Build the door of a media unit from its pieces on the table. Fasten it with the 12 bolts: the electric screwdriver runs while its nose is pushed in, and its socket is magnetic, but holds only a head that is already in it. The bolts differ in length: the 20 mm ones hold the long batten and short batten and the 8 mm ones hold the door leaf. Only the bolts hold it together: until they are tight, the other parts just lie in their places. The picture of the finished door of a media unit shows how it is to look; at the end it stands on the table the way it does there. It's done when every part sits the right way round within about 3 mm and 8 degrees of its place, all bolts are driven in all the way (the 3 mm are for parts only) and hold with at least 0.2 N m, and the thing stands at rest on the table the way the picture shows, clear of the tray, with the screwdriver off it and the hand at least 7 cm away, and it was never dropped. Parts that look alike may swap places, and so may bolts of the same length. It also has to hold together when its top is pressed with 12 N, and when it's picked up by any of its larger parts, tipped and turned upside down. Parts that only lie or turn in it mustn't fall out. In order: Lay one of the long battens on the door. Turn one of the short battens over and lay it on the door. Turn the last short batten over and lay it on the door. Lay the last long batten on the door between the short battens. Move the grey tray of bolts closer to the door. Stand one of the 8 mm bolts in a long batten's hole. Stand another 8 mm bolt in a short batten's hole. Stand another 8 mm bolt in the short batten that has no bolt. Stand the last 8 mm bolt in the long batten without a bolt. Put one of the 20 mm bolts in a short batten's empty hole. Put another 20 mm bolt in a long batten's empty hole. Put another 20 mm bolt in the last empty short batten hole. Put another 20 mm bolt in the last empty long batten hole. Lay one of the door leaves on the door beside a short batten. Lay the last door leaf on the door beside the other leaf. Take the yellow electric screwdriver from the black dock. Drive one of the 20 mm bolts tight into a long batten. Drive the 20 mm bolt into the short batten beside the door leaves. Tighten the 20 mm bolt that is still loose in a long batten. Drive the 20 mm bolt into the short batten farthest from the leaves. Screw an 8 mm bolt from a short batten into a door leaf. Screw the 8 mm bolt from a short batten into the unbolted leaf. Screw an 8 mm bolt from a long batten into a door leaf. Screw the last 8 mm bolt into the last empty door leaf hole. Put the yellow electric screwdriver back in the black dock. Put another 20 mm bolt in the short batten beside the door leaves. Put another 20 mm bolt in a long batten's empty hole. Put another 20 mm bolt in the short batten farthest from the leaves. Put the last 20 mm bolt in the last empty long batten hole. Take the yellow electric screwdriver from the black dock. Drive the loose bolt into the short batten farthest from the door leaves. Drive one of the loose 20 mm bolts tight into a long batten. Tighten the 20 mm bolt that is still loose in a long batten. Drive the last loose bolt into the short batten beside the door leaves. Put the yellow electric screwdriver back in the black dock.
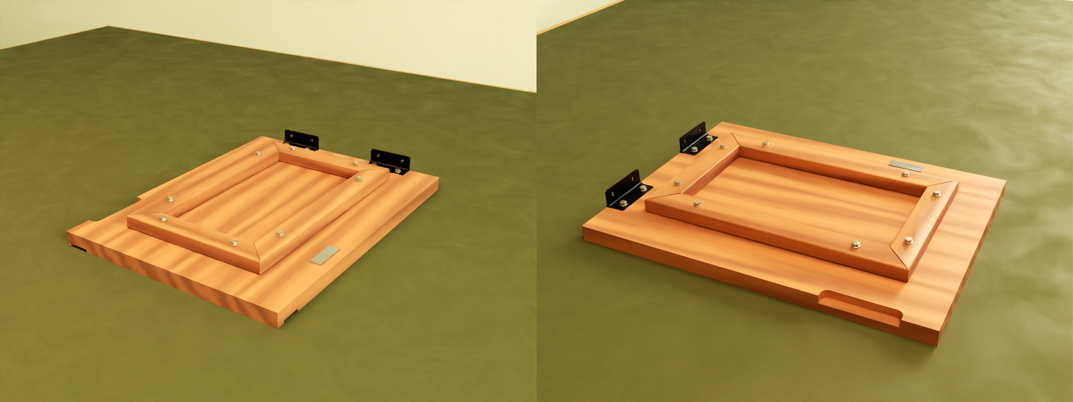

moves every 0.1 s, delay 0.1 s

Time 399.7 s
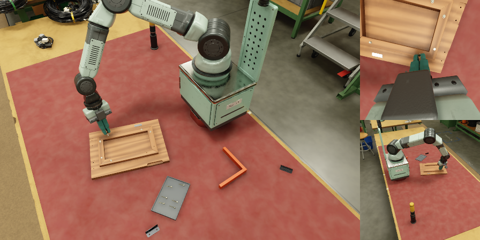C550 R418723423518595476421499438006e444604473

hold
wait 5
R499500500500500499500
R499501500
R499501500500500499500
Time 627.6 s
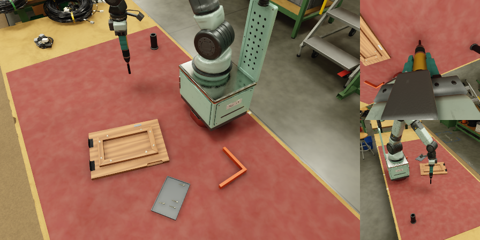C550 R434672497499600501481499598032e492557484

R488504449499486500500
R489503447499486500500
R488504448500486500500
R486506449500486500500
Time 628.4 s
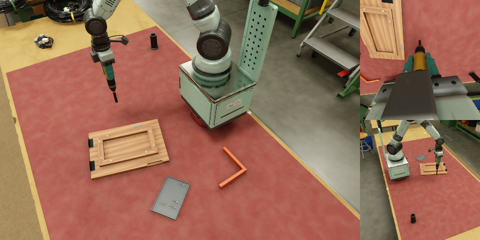C550 R423677454499600500444500583032e479563471

R488510449500486500500
R486512450500486500500
R487511453499487500500e477518483
R490508457500488500500
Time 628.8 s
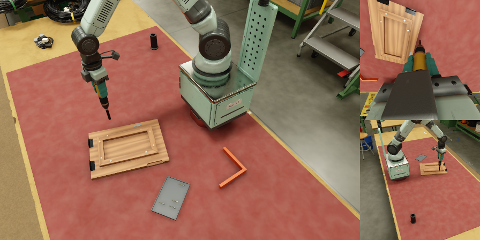C550 R418682432499600500428499569032e469569462

R493507468500491500500
R495510481
R497508494
R499503499499500501500
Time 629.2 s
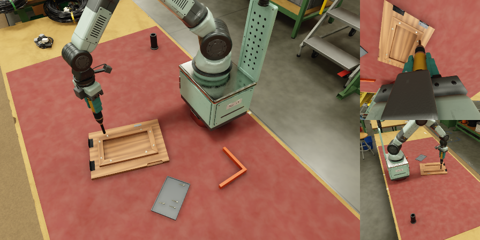C550 R415686421499600500421500562032e465574458

hold
hold
hold
hold
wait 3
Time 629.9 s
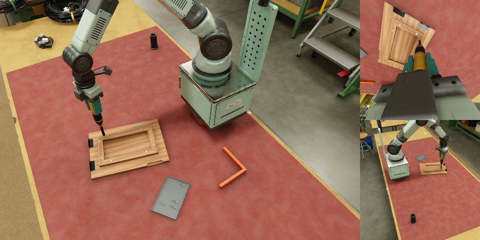C550 R415687421499600499421500561032e465574458

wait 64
R502499500
R509500499
R512500499
R508501500
hold
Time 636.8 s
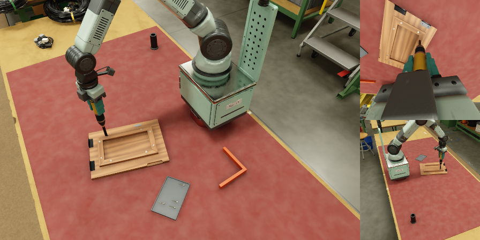C550 R419687420498600499421499562032e466572458

hold
hold
hold
hold
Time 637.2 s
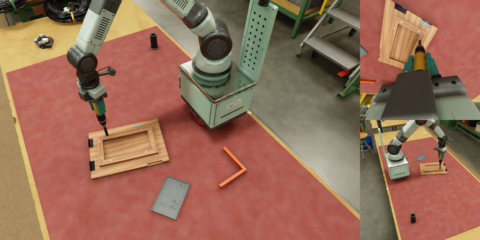C550 R419687421499600499421500562032e466572457

hold
R500500500
hold
R501501500
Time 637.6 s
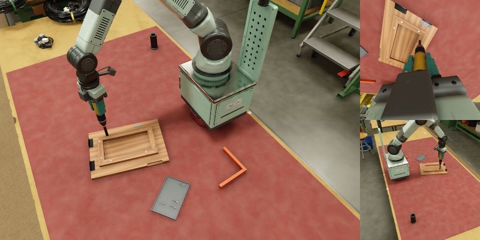C550 R419687420499600499421500561032e466572458

R501502500
R501503500
hold
R500503500
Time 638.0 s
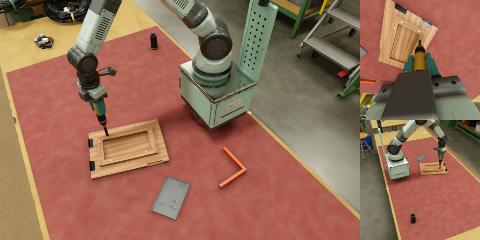C550 R419687420499600499421499561032e466572457

R500503500
R500503500
R501503500
R501504500
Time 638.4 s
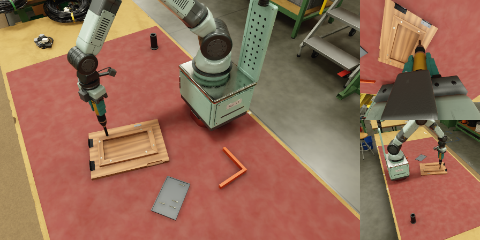C550 R419688420498600499421499561032e466573457

R501503500500500499500
R500503499
hold
R501504500
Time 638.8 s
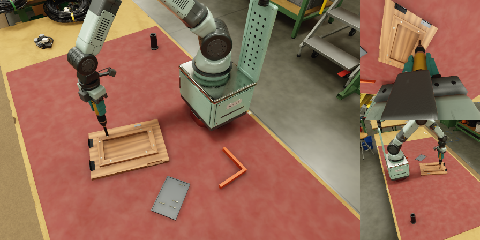C550 R419688420498600500421499561032e466573457

hold
hold
hold
R500504500
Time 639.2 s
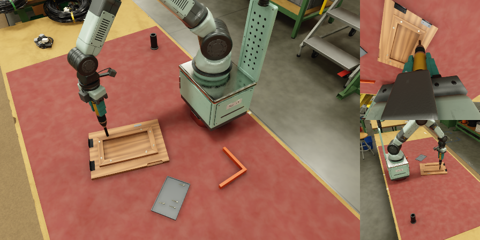C550 R419688420499600500421499561032e466573457

hold
hold
hold
hold
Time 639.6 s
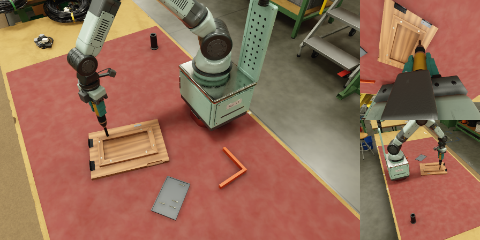C550 R419689420499600500421499561032e465573457

R501504500
hold
hold
hold
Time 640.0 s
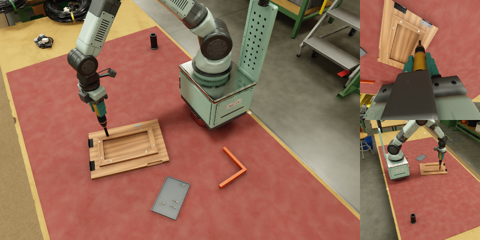C550 R419689420499600500421499561032e465573457

hold
hold
hold
hold
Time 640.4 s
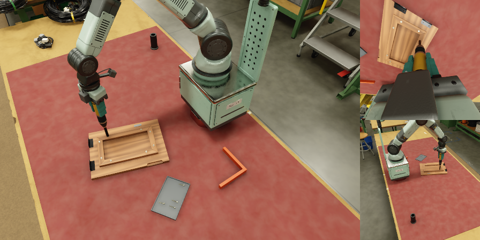C550 R419689420499600500421499561032e465573457

hold
hold
R501504501
hold
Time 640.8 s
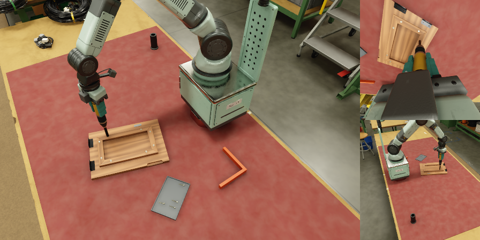C550 R419689420499600500421499561032e465573457

hold
R500503500
hold
R501504500
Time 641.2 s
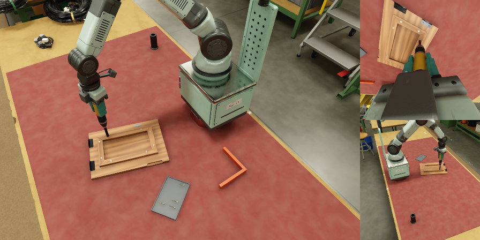C550 R419689420499600499421499561032e465573457

hold
hold
hold
hold
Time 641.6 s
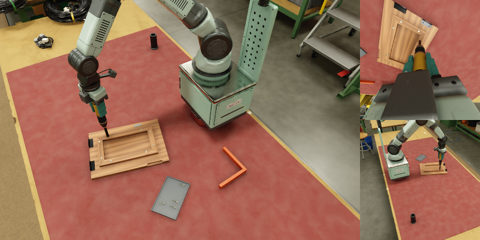C550 R419689420499600500421499561032e465573457

hold
hold
hold
hold
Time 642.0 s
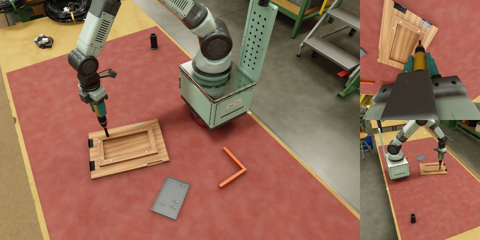C550 R419689420498600500421499561032e465573457

Re502500490
hold
R500503500
hold
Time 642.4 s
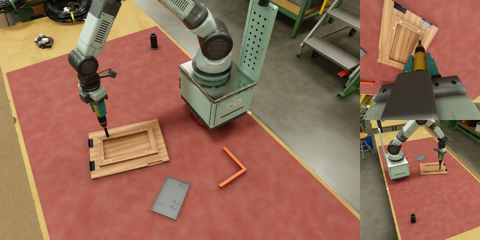C550 R419689420499600500421499561032e466573454

hold
R501503500
R501504500
hold
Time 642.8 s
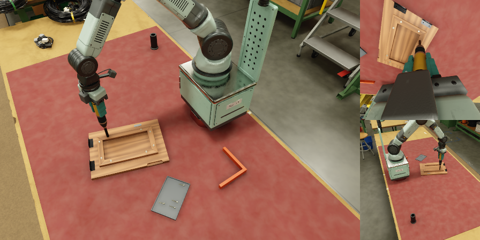C550 R419690420499600499421500561032e466573454

hold
hold
hold
R501504500
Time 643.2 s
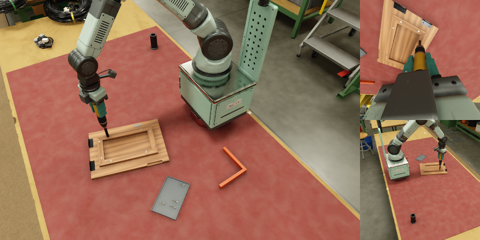C550 R419690420499600500421499561032e466573454

hold
hold
hold
hold
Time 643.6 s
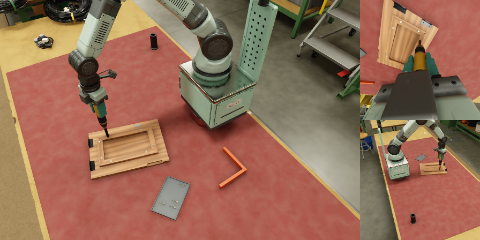C550 R419690420499600500421499561032e466573454

hold
R500504501
hold
hold
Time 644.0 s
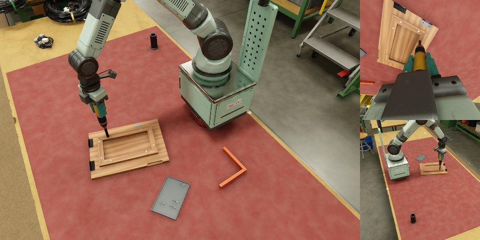C550 R419690420499600500421499561032e466573454

R501503500
R501504500
hold
hold
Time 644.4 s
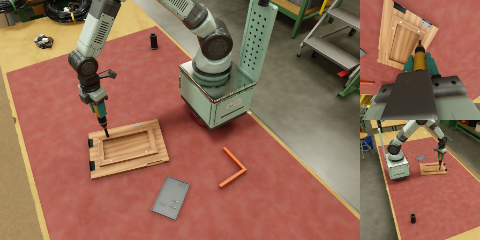C550 R419690420499600500420499561032e466573454

hold
hold
hold
hold
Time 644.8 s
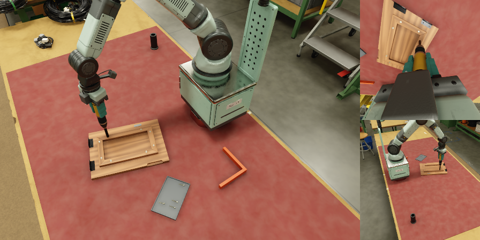C550 R419690420499600500421499561031e466573454

hold
R501504500
hold
hold
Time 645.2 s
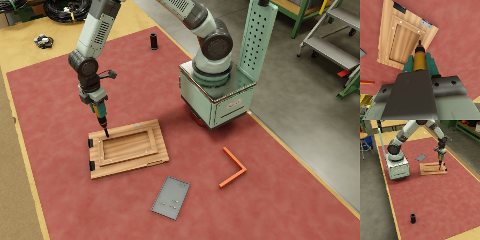C550 R419690420499600500421499561032e466573454

hold
hold
hold
hold
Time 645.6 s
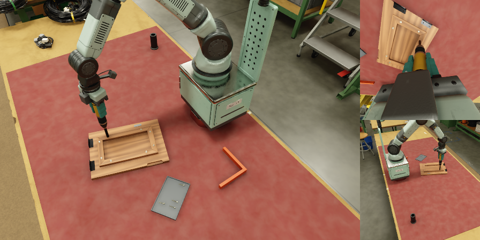C550 R419690420499600500421499561032e466573454

hold
hold
hold
hold
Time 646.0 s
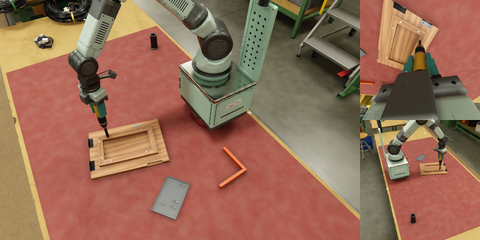C550 R419690420499600500421499561032e466573454

hold
hold
hold
hold
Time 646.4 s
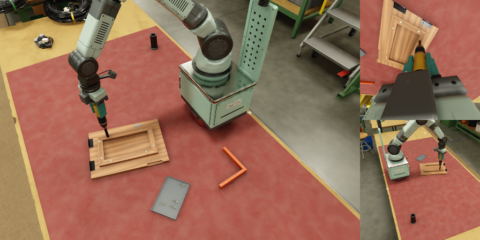C550 R419690420499600500421499561032e466573454

hold
hold
hold
hold
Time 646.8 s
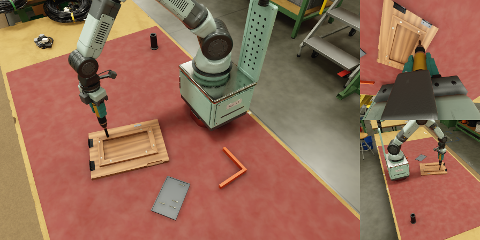C550 R419690420499600500421499561032e466573454

hold
R501504500
hold
hold
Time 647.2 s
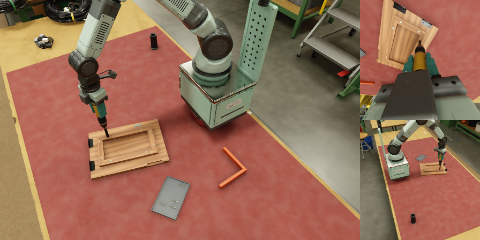C550 R419690420499600500421499561032e466573454

hold
hold
hold
hold
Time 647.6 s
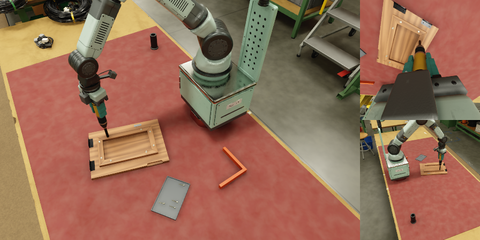C550 R419690420499600500421499561032e466573454

hold
hold
hold
hold
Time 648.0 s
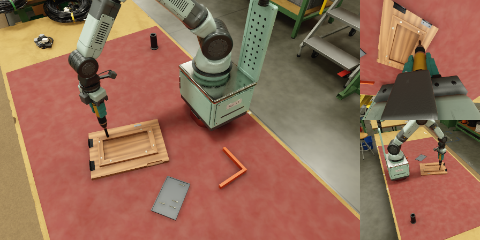C550 R419690420499600500421499561032e466573454

hold
hold
hold
hold
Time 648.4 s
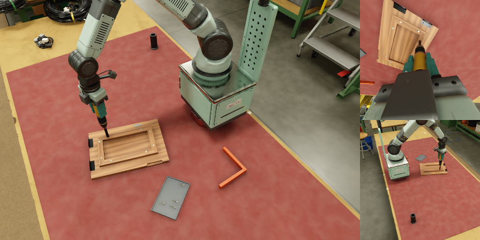C550 R419690420499600500421499561032e466573454

hold
hold
hold
hold
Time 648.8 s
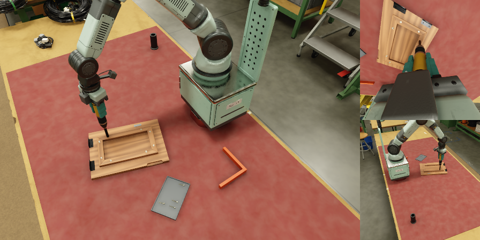C550 R419690420499600500421499561032e466573454

hold
hold
hold
hold
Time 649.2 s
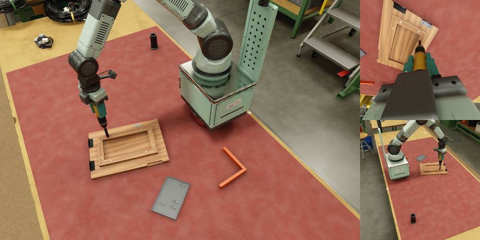C550 R419690420499600500421499561031e466573454

hold
hold
hold
hold
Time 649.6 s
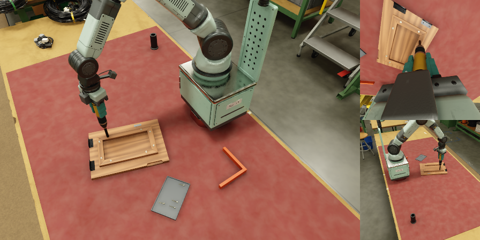C550 R419690420499600500421499561032e466573454

hold
hold
hold
hold
